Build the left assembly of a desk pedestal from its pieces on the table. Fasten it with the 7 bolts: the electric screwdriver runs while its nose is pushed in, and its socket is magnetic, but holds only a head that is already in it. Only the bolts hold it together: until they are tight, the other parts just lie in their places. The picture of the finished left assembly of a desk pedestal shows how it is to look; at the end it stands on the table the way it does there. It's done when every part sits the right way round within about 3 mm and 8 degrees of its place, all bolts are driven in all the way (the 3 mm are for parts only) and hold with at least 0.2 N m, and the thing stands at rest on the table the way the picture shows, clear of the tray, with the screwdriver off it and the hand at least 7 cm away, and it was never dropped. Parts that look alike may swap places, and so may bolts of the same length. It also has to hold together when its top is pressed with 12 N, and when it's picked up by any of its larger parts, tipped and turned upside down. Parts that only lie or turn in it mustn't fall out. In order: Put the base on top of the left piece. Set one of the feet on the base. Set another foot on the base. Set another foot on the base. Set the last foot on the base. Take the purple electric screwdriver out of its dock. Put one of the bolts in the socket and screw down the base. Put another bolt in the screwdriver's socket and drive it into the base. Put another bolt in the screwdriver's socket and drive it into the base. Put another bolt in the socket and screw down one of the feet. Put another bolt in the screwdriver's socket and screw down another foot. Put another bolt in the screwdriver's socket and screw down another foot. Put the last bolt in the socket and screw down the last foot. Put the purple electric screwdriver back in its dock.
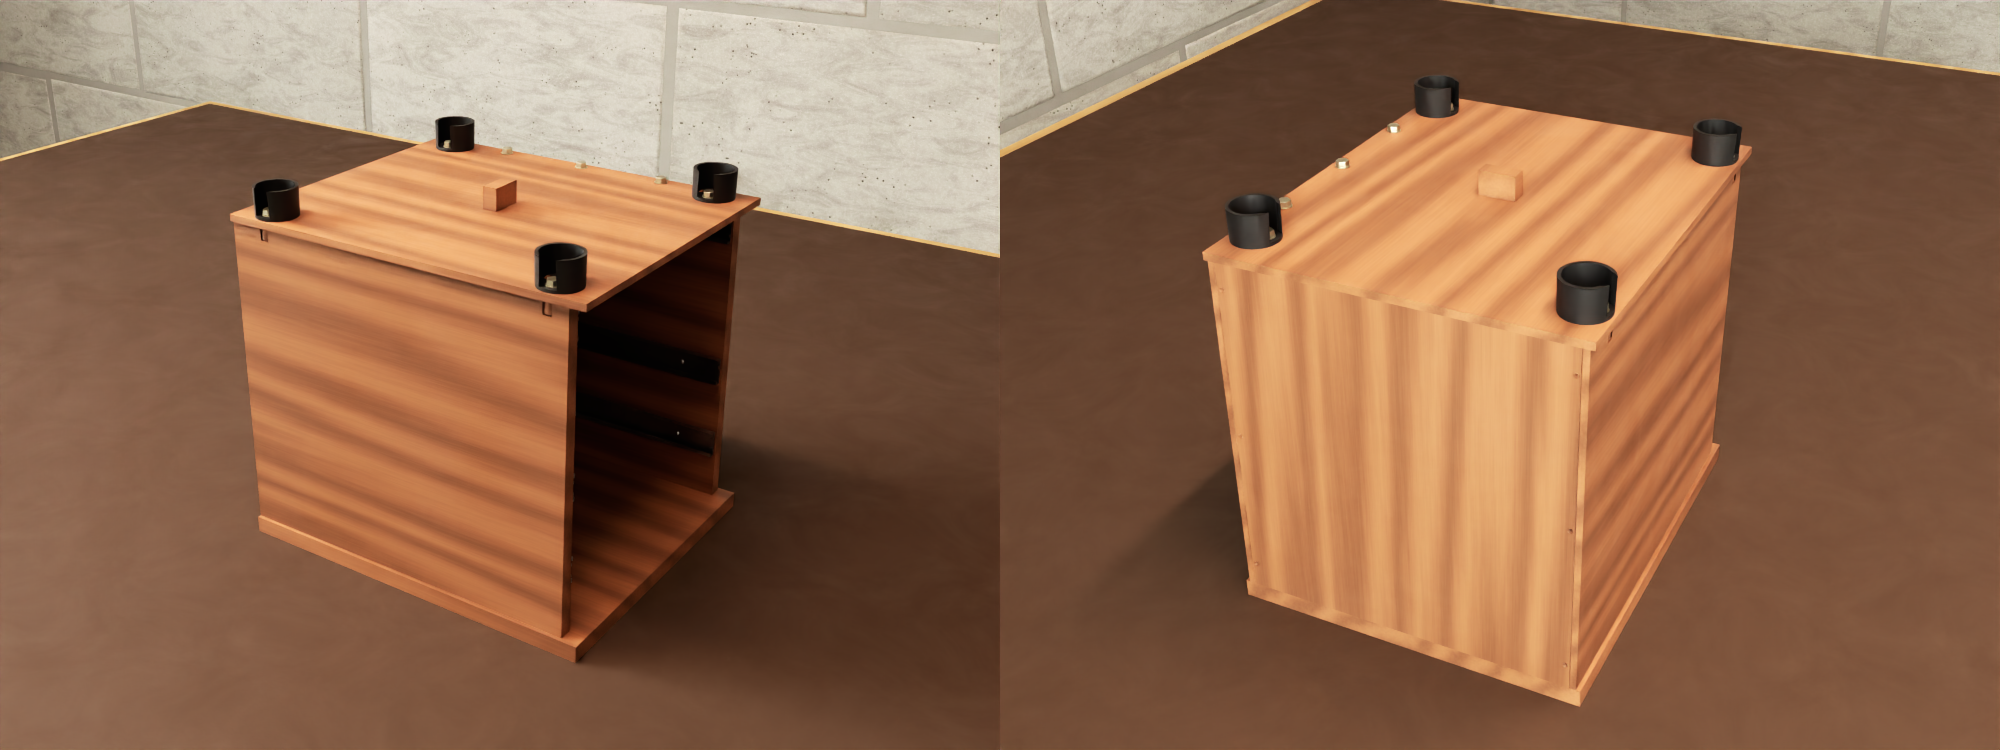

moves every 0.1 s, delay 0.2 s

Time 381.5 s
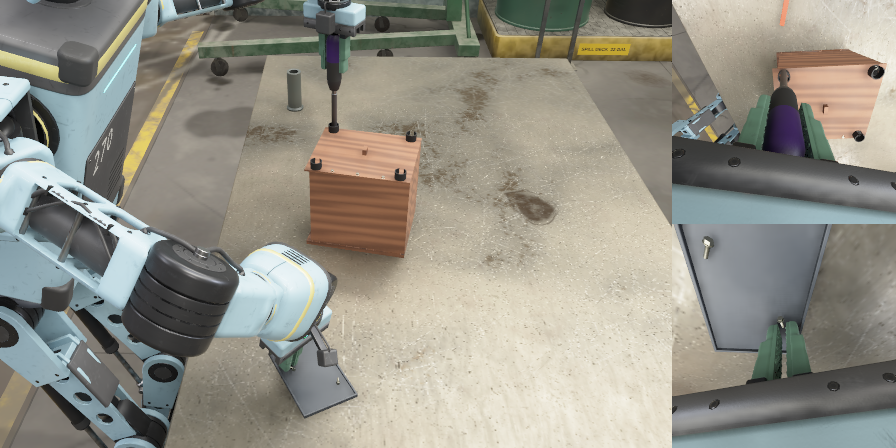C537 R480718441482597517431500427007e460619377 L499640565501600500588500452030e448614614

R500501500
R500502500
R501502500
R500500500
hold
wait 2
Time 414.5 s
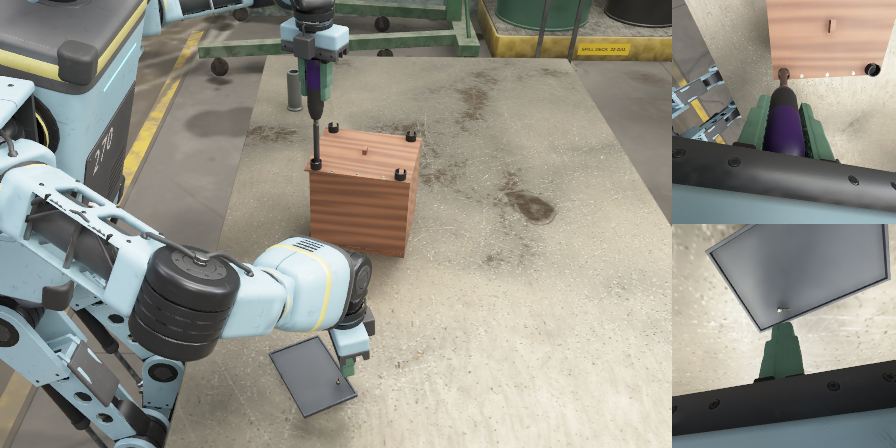C537 R505713433505600501474500597000e460622378 L491637529501600500588499452030e464607597

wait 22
L500500500
L500503500
L500505500
L500505500
L500506500
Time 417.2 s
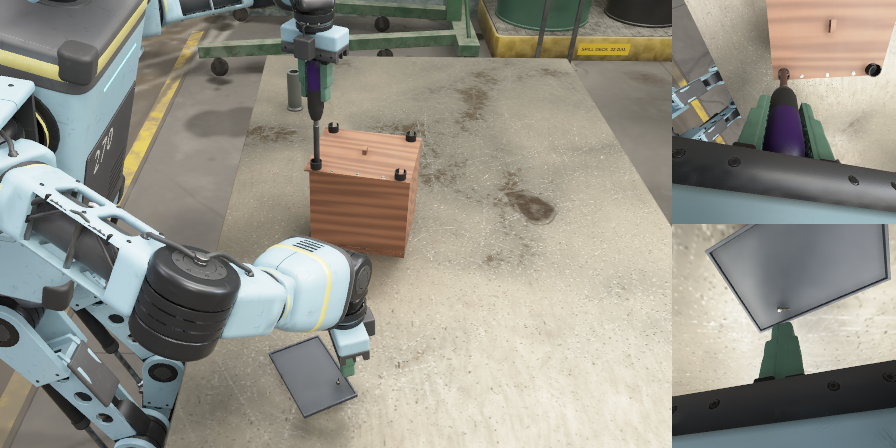C537 R505713433505600501474500597000e460622378 L491637529501600500587499452030e464607597

hold
hold
L501504500
L501505500
hold
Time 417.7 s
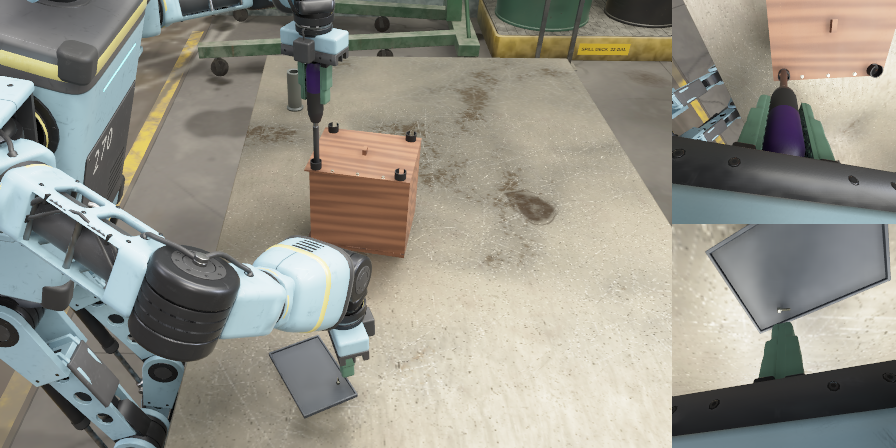C537 R505713433505600501474500597000e460622378 L491638529501600500587499452030e464608597

hold
hold
hold
hold
hold
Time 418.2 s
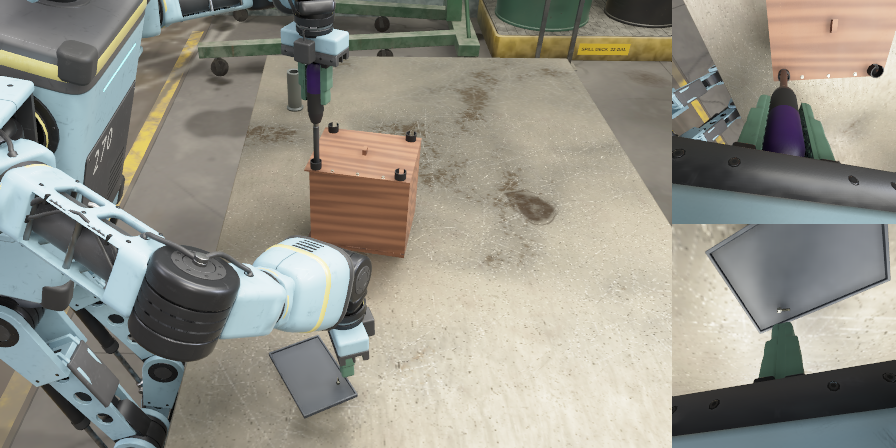C537 R505713433505600501474500597000e460622378 L491639528500600500587500452030e464608597

hold
L500504500
Le501515498
L500505501
hold
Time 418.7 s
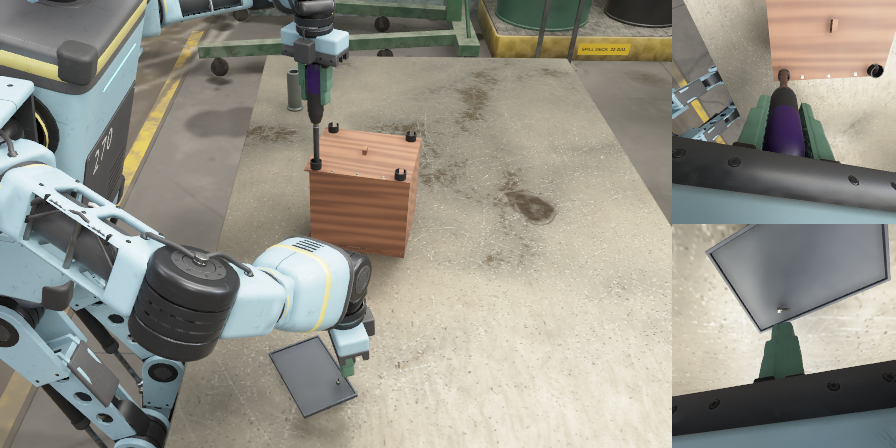C537 R505713433505600501474500597000e460622378 L491639528501600500587499452030e464608597

hold
hold
L501505500
hold
hold
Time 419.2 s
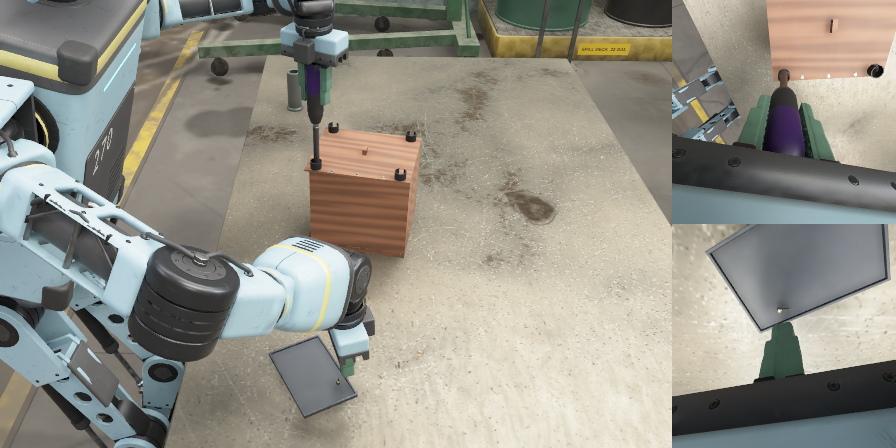C537 R505713433505600501474500597000e460622378 L491639529501600499588499452030e465611596

hold
L500505500
hold
hold
hold
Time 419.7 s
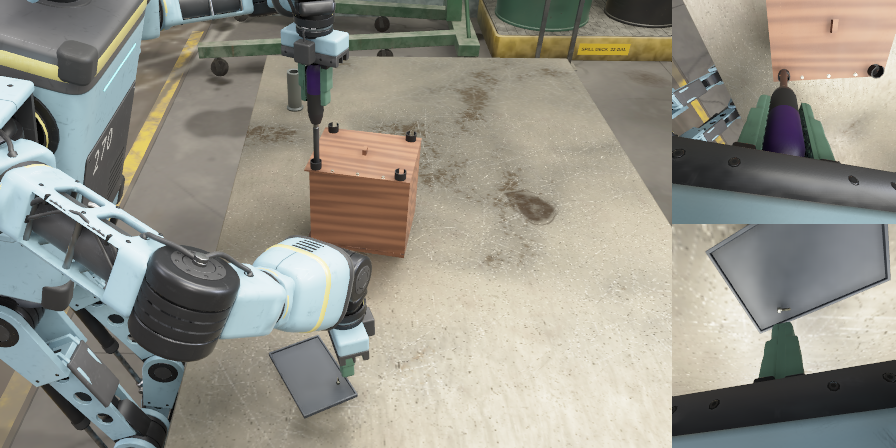C537 R505713433505600501474500597000e460622378 L491639529501600500588499452030e465611596

hold
L501505500
hold
hold
L500505501
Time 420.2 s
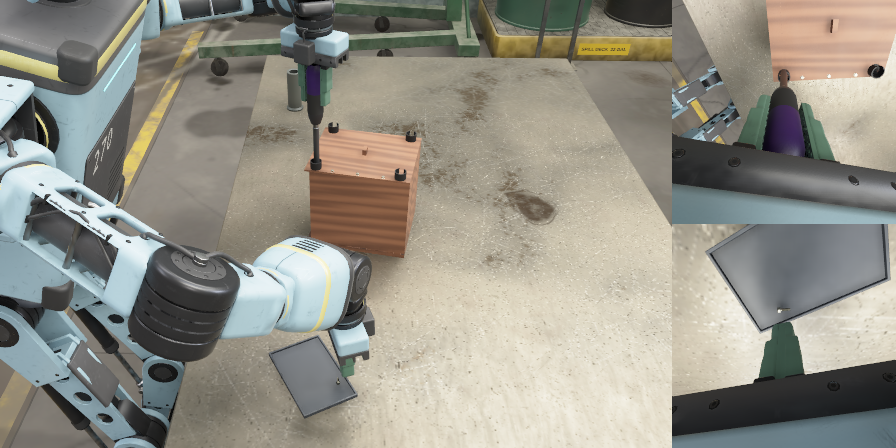C537 R505713433505600501474500597000e460622378 L491639529501600500588499452030e465611596

hold
hold
L501505500
hold
hold
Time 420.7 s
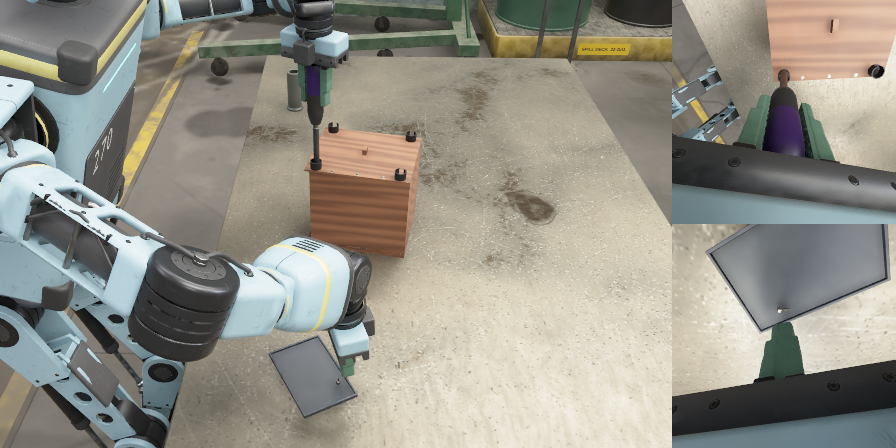C537 R505713433505600501474500597000e460622378 L491639529501600499588499452030e465612596

R500501500 L500505500
R501505500500499501500
R501509500500498501500
R500509501
R501507500
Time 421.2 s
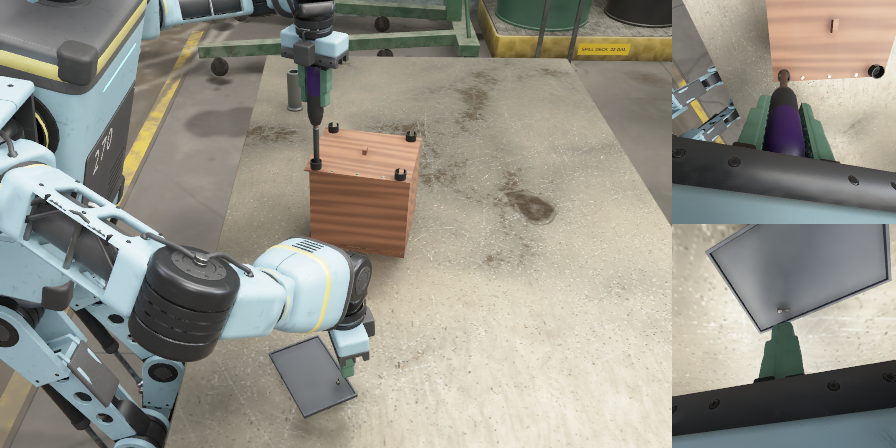C537 R505714432505600501474500596000e461622378 L491640529501600500588499452030e465612596

R501504500 L500505500
R499503500
R496502500
R494501498
R493500498
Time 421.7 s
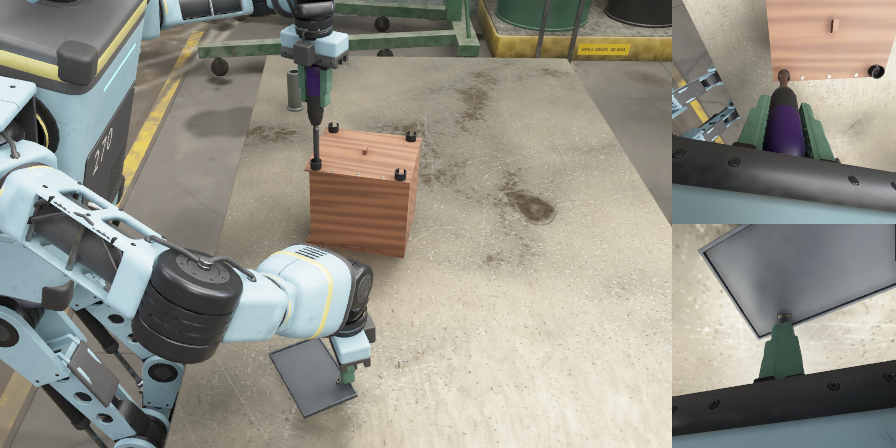C537 R505717433505600501472500596000e461624379 L491640528501600500588499452030e465612596

R493500498
R493500498
R495499498
R498496499
R500494500500499500514
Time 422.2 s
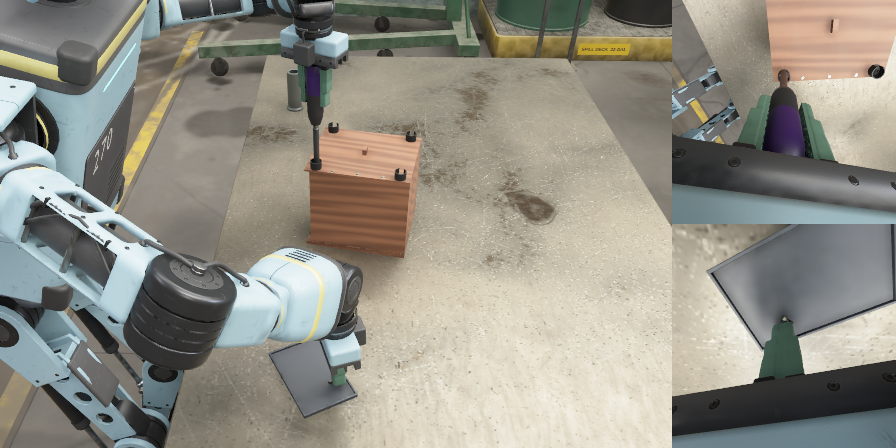C537 R501718432505600501473500596000e459624377 L491640528501600500588499452030e465612596

R500495501501496499506
R500496501501493498503
R499495502501489498500
R499494503501486498505
R499496502501488498500
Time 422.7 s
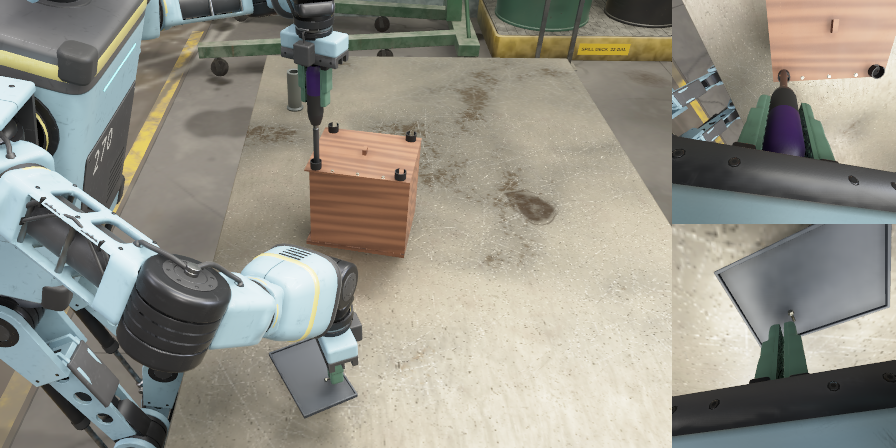C537 R500715431506600503467500594006e458622375 L491640528501600500588499452030e465612596

R499498501501493498500
R499499500500497499500
hold
hold
hold
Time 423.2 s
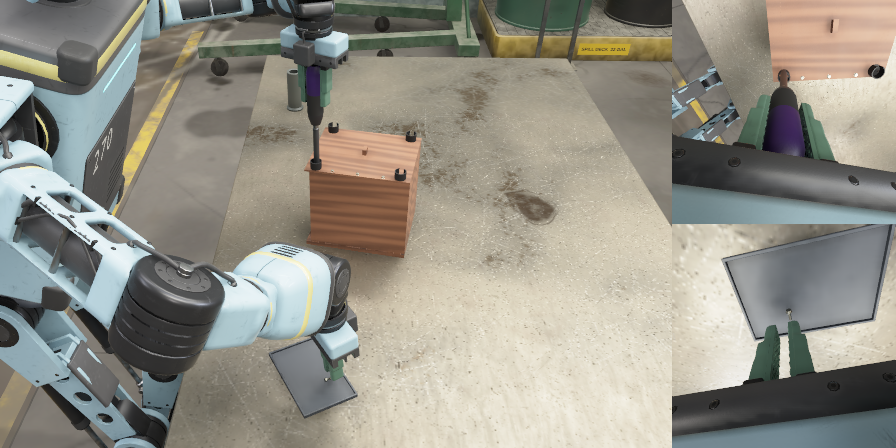C537 R499713432509599505451500587011e457621373 L491640528501600500588499452030e465612596

hold
hold
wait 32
R501501501
R501503503500501500500
R500504504500502500500
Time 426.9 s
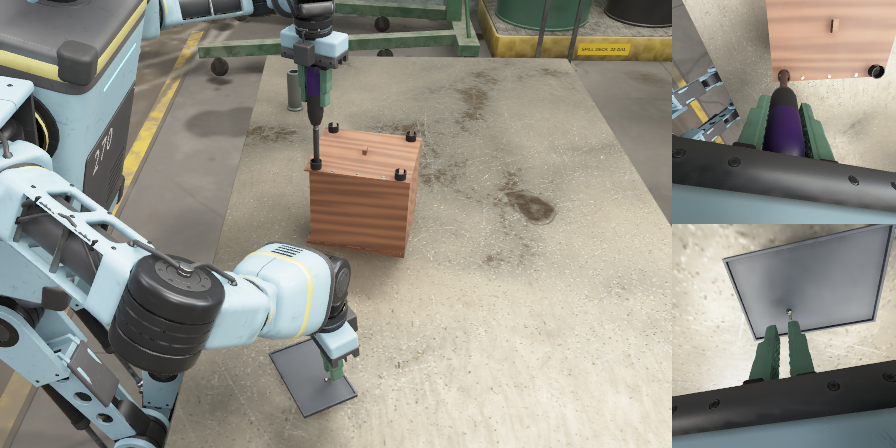C537 R499713432509599505451500587011e457621373 L491640528501600500588499452030e465612596

R500504504
R500504504500501500500
R500505504501502500500
R501505503
R501505501500500500500
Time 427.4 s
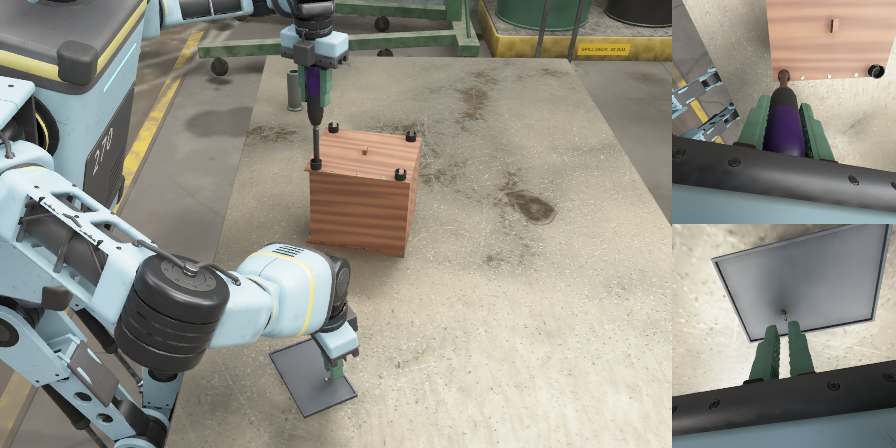C537 R499715434509599505453500588011e458622375 L491640528501600500588499452030e465612596

R501506500
R500506500
R500505500
R500503500
R500502500
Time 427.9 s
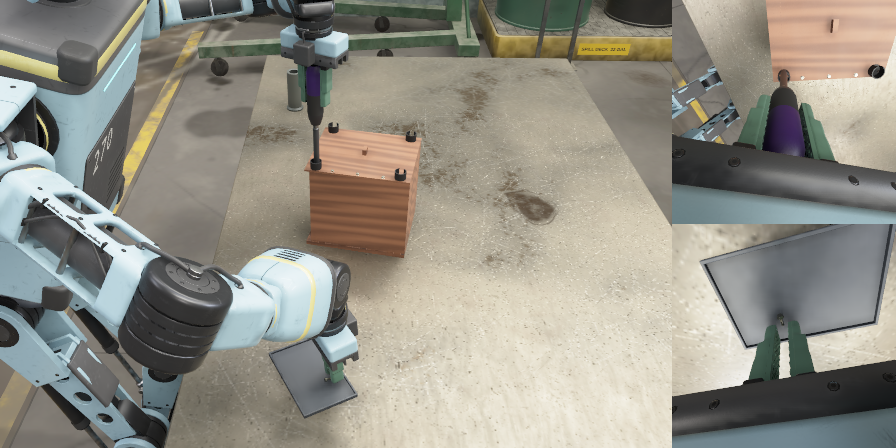C537 R499718435509599505454499589011e458624376 L491640528501600500588499452030e465612596

R500502500
hold
hold
R501501500
R501502500
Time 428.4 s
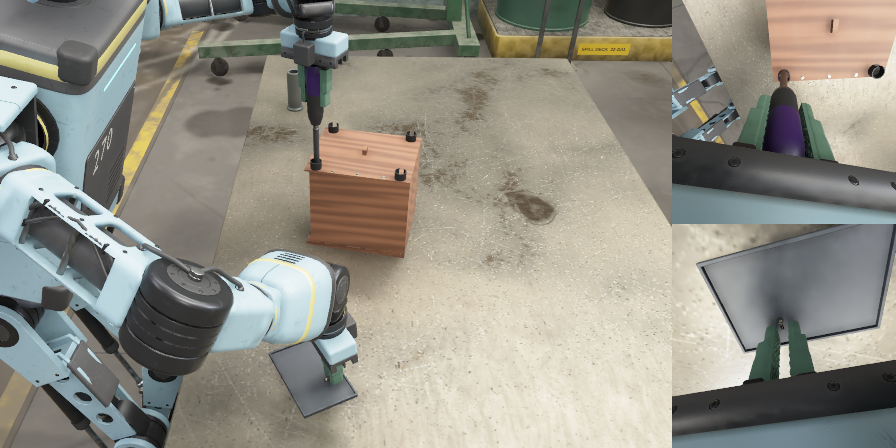C537 R499719435509599505454499589011e458625376 L491640528501600500588499452030e465612596

R500500500
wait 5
R501500500500500500496
R501501500 L501506500
R500501500500500500496
R500501500500500500497
hold
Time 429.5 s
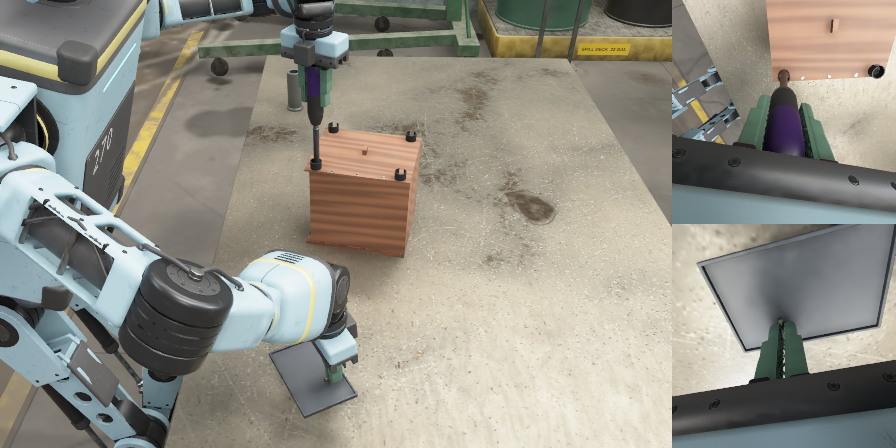C537 R499719435509599505454500589003e458625376 L491640528501600500588499452030e465612596

hold
hold
L500505501
hold
hold
hold
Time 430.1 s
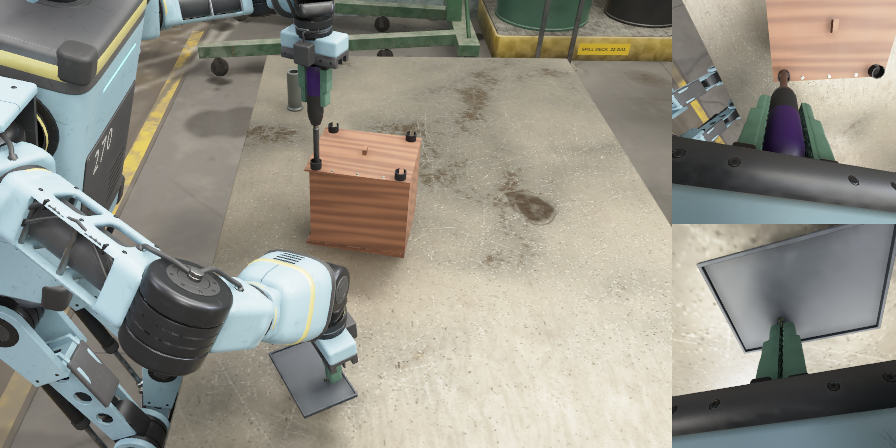C537 R499719435509599505454500589002e458625376 L491640529501600500588499452030e465612596

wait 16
L501504500
R500497500 L500489500e500484501
R500492500 L500470500e499463502
R501486500 L500468501e497464502
R500484501 L499480500e497478501
R500489501 L500493500
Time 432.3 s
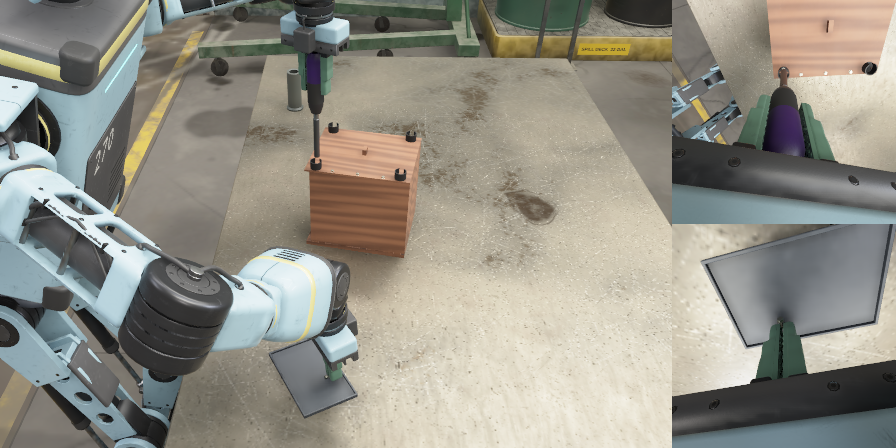C537 R499716435509599505454500589002e458624375 L491632529501600500588499452030e465604597

hold
hold
hold
hold
hold
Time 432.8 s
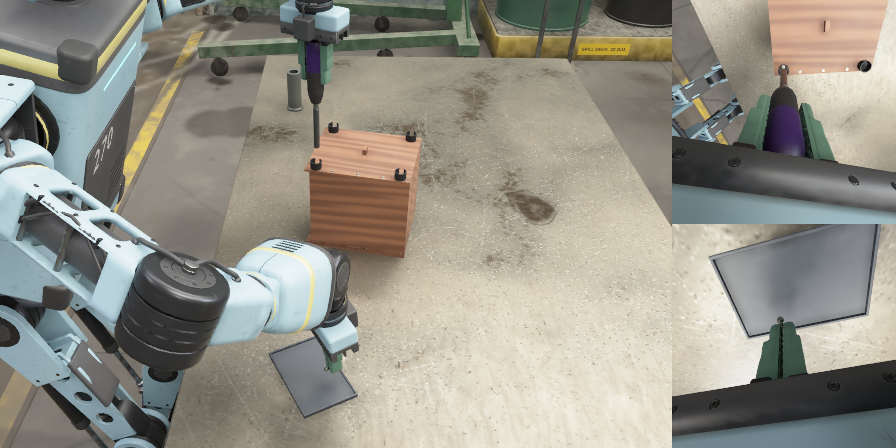C537 R499713435509599505454500589002e458621375 L491629529501600500587499452030e464598597

hold
hold
hold
hold
hold
hold
hold
hold
hold
hold
R500500500
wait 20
R500498501 L500498499
R500493504 L502496496500502500500e501494498
R501488509502503501500 L504495492498506500500e501489496
R501485515505510502500 L506496487496514499500e500487497
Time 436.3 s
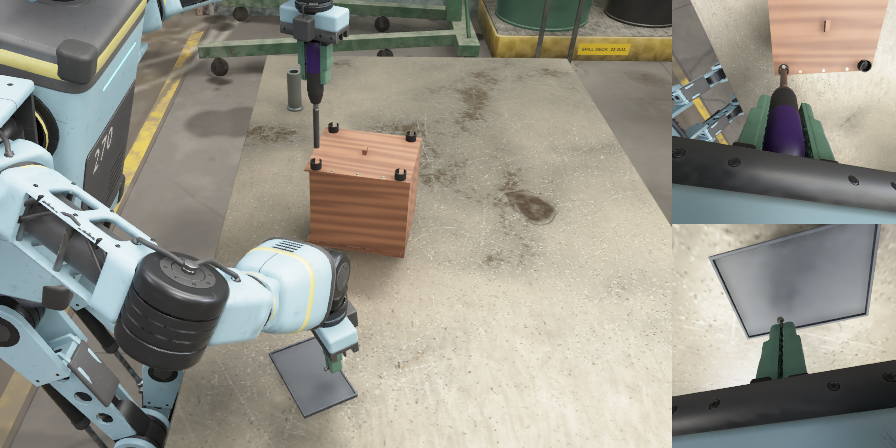C537 R499712435509599505454500589002e458621375 L491629529501600500587499452030e464598597

R502484519509517502500 L507497485494521499500e501488496
R501487520512523504500 L508499482493526499500
R501488518514527506500 L509500479493528497500
R502486517515528507500 L509500478492528496500
R501487517514527508500 L509501479492528496500e505507492
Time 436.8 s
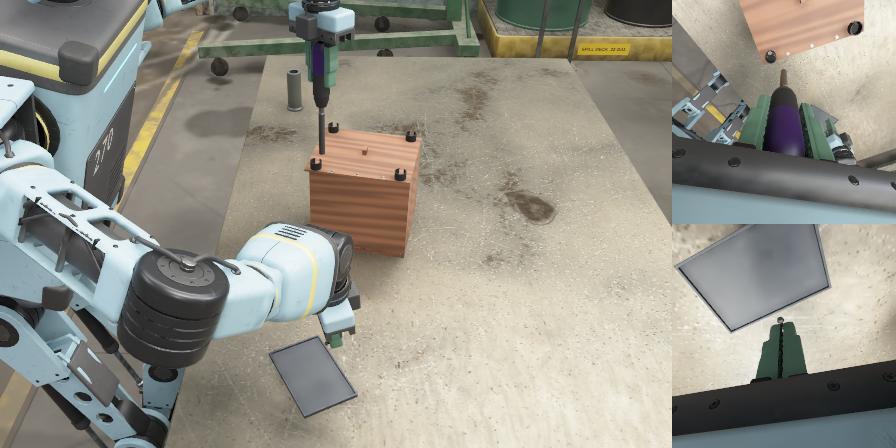C537 R500705443507599516477487596002e458621374 L494627521500600491569494428030e465594594

R501487519514527509500 L508503480492528495500
R502486519514527510500 L508503480492527494500
R501486520514526512500 L508505479492527494500
R501484520514525513500 L508504479493527493500
R500485520514524514500 L507506480493525493500
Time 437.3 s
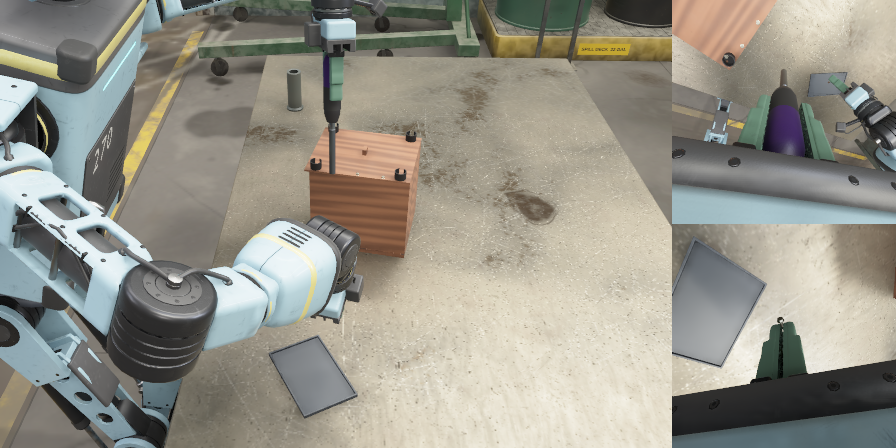C537 R501698453506592538532462587002e455623372 L499629510500597476521477405030e468599589

R500485520514524515500e499503499 L506506482494520494500
R501485520514523517500 L504507486496512496500
R501485519514522518500 L502506489498505498500
R501486518513522519500
R501486517513521520500
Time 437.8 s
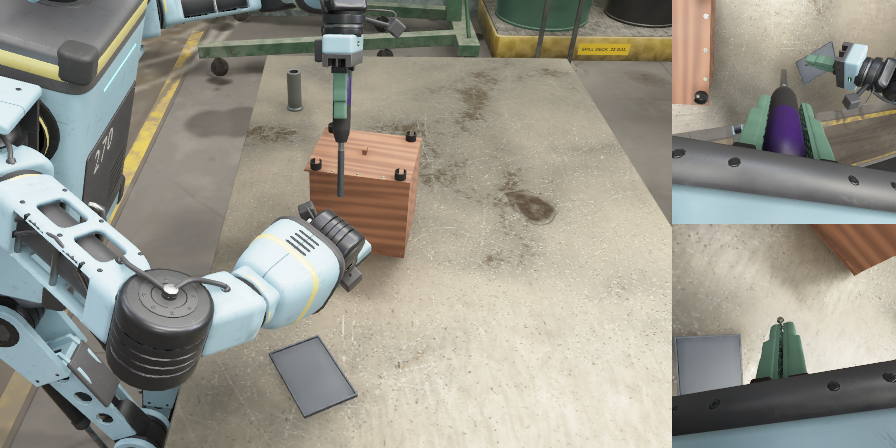C537 R501689464504581559577460550002e455625372 L503632499499594466480466408030e471605584

R501486518513520521500 L499499501500500500500
R501485519513519520500
R501480524511515517500 L500499500
R501478527508510513500
R501482523504505507500e511492511
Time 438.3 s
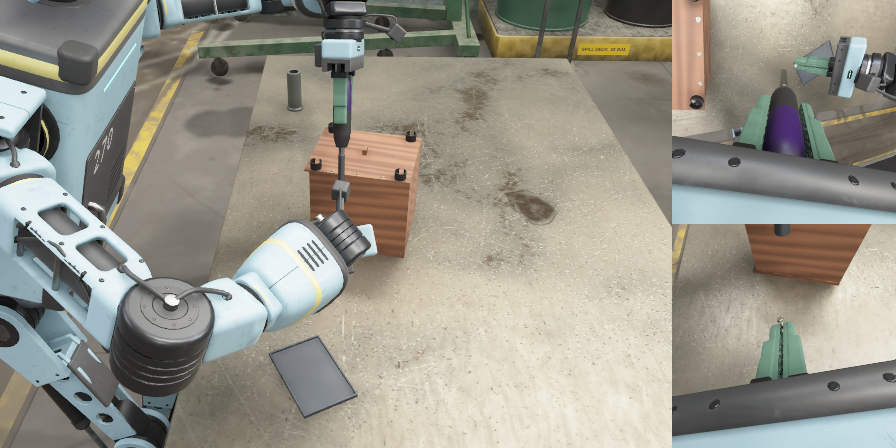C537 R502681474502565576599488508002e454629373 L503633498499594465478466408030e472605583

R500489514
R500495506
R499500501
hold
hold
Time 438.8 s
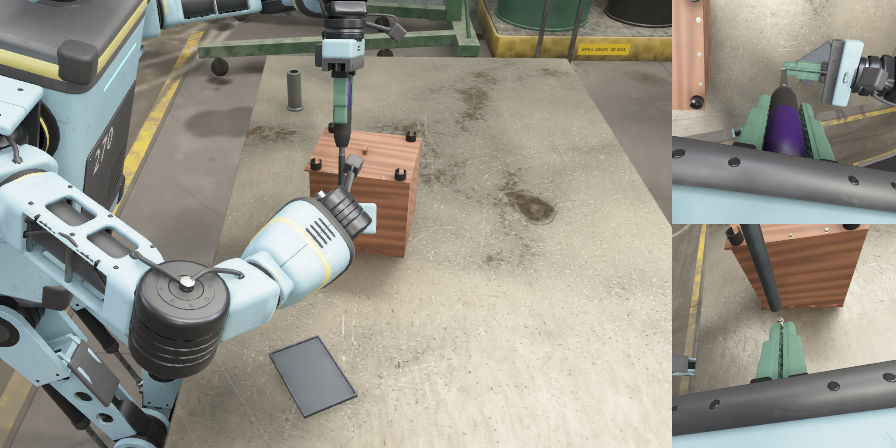C537 R502673484502560580600500498002e458627377 L503633498499594465478466408030e472605583

R500500500
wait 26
L500501500
L499502500
L499504499
L500506498
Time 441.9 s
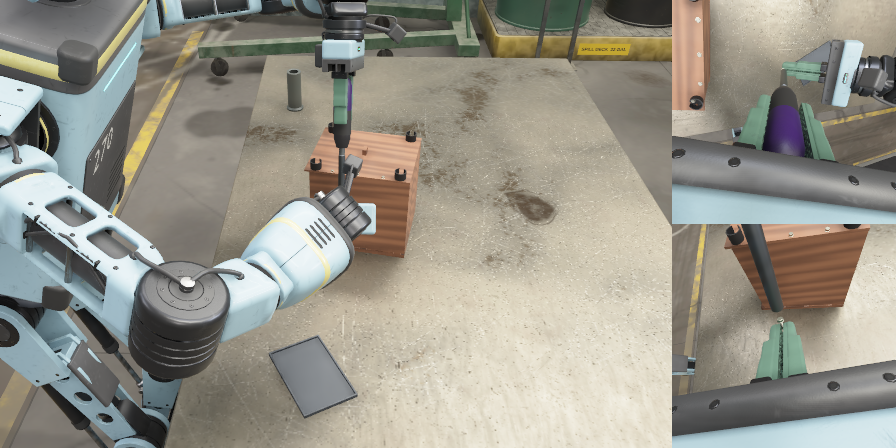C537 R502673484502560580600500498002e458627377 L503634498499594466478466408030e472605583

R500499500 L500505498
L500503499
L500502499
hold
L500501500
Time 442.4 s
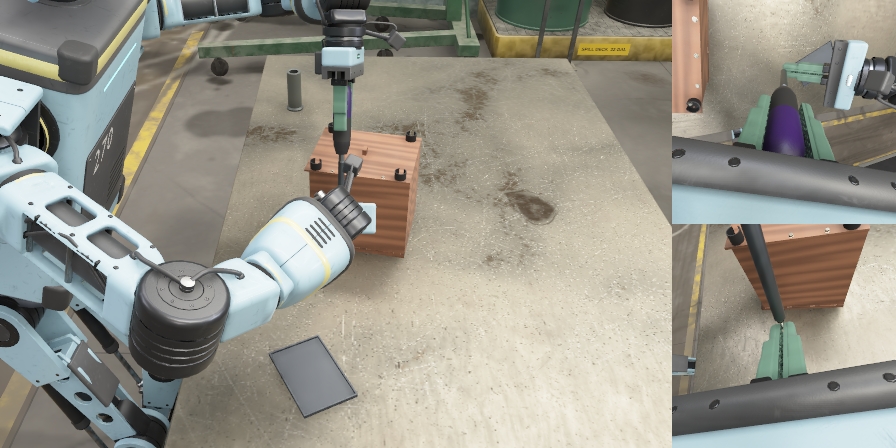C537 R502673484502560580600500498002e458627377 L503636497499594466478466408030e472607583

hold
hold
R500499500 L499500500
hold
L500499499
L501500499500497501500
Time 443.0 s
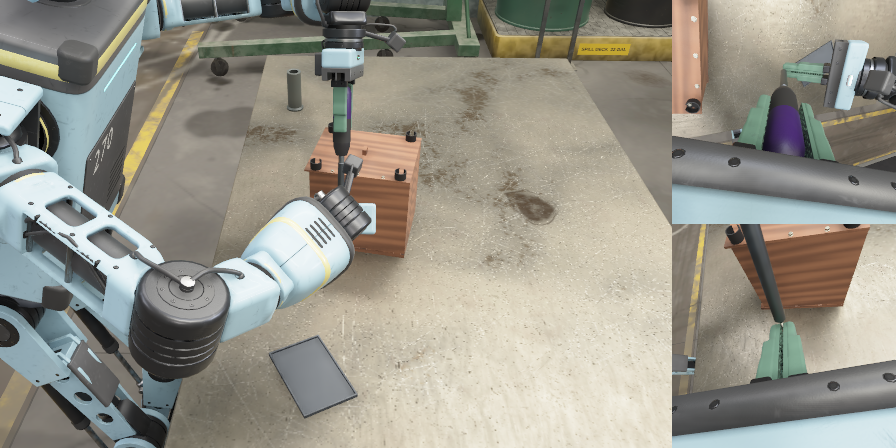C537 R502673484501560580600500498002e458627377 L503637497499594465478466408030e472607583

L501500499500492503500
L501500500500487505500
L500500500500484506500
L499500500500478508500
L499500500500472510500
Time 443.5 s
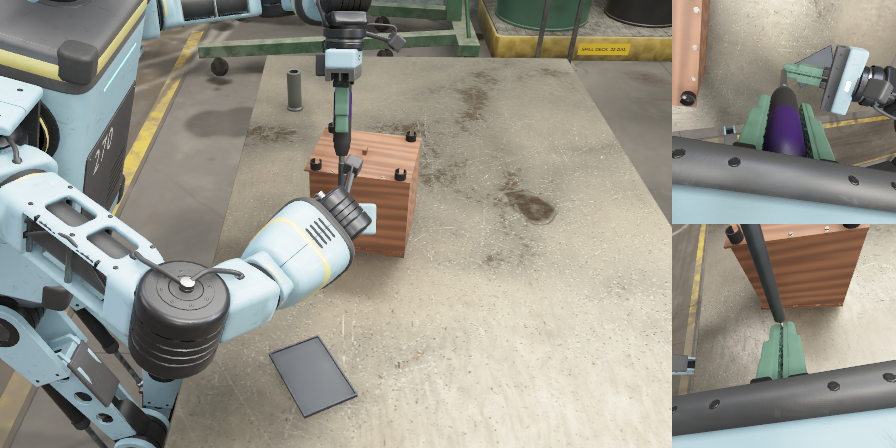C537 R502673484502560580600500498002e458627377 L503637497499594466490466407030e472607583

L499499500500468511500
L500499500500467512500
L500500500500466513500
L500500500500466513500
L500500499500469511500
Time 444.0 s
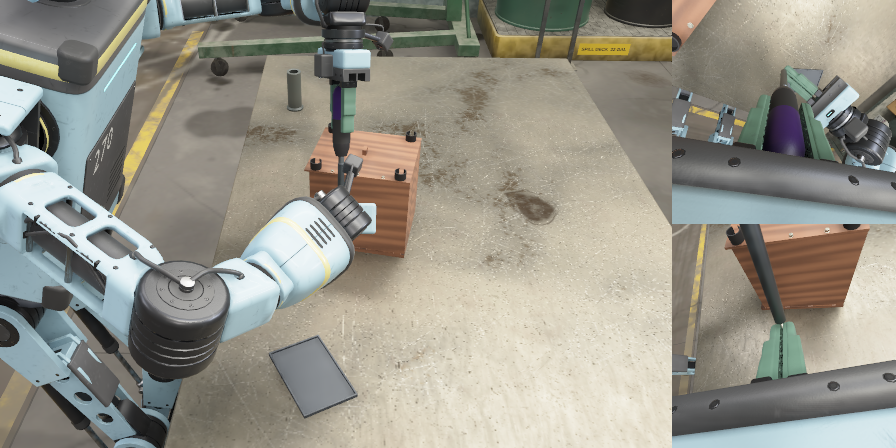C537 R502673484502560580600500498001e458627377 L503637497500594466545470416030e472606583

L499500499500473510500
L499500500500482506500
L500500500
hold
hold
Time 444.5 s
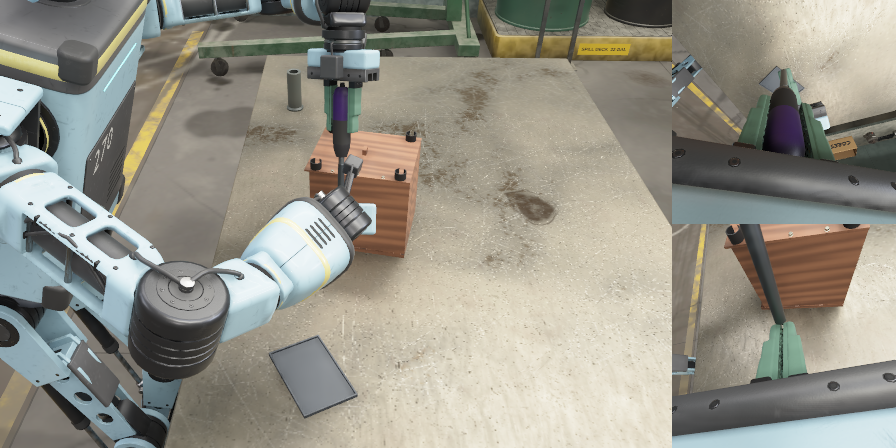C537 R502673484501560580600500498001e458627377 L503637497500594466586483451030e472606583

Le502524493
hold
hold
hold
hold
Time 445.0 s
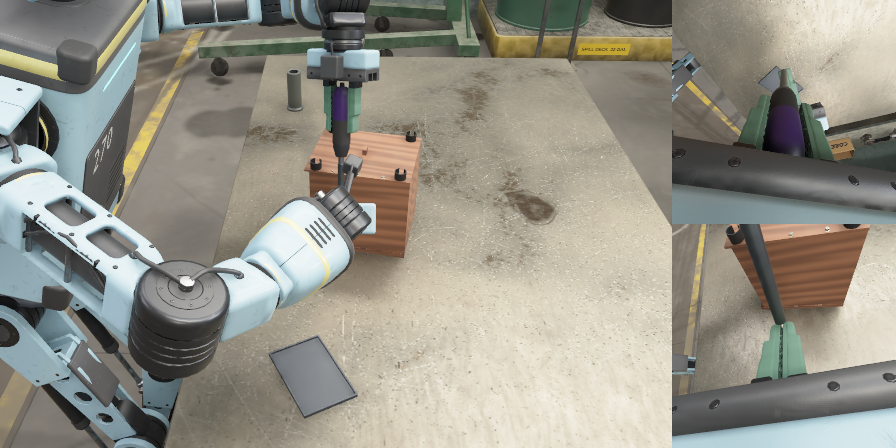C537 R502673484501560580600500498001e458627377 L503637497500594466586483452030e472612582

hold
hold
hold
hold
hold
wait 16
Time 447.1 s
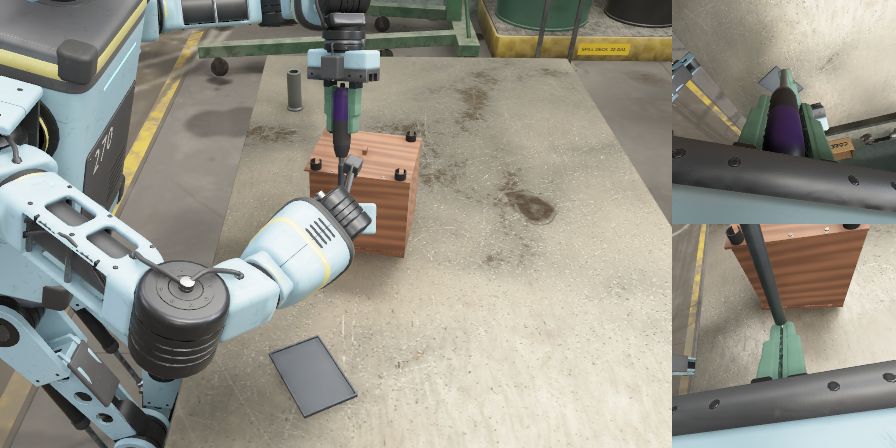C537 R502673484502560580600500498001e458627377 L503637497500594466586483452030e472612582

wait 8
R500501500500500500514
R500501500500500500512
hold
hold
hold
R500505496 L500494502
R499509490499500500500 L501488505
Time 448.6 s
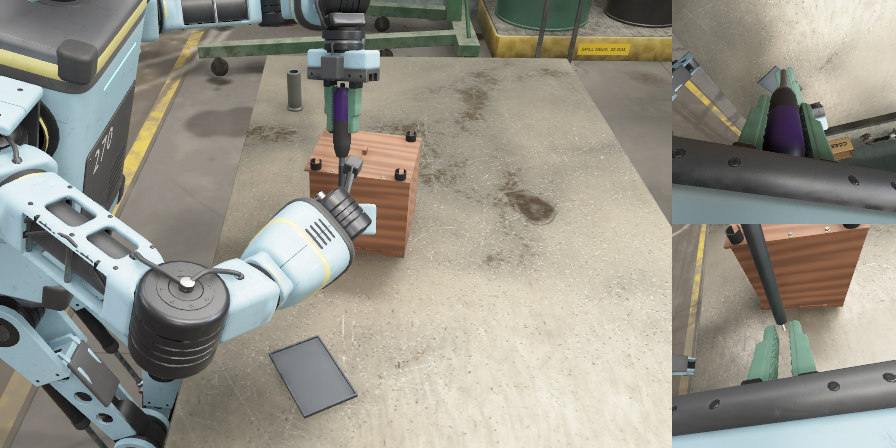C537 R502673484502560580600500498013e458627377 L503637497500594466586483452030e472612582

R496506475497500500500 L510483511503500500500
R494500460494500500500 L521480519508499500500
R492493451490500500500 L530480523512499500500
R490489448486500501500 L536484526514499500500e505471484
R490486448485500501500 L539490528514499500500e503470484
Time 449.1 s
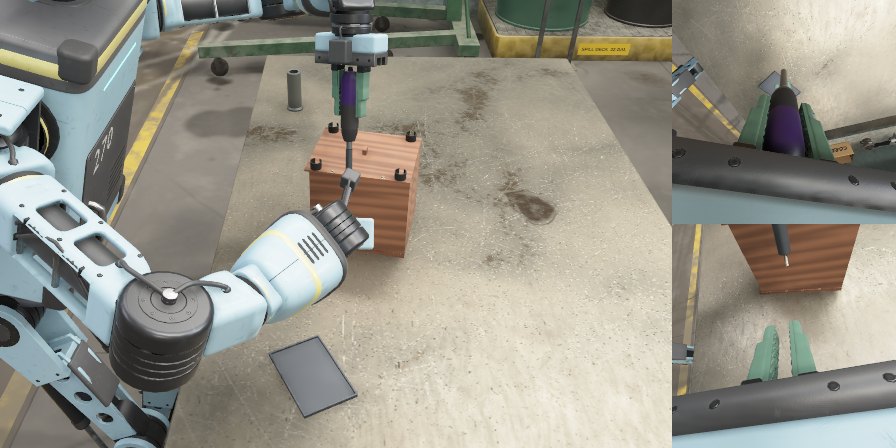C537 R501675474502563577600500498013e453626371 L507631502500596471586486451030e473606581

R489484448485500501500 L540495528513499499500e502473482
R489483448485499500500 L534502524511499499500e501479483
R490484448485499501500 L526510519510499499500
R490484448485500501500 L515514511506499499500
R490483447485500501500 L505513504
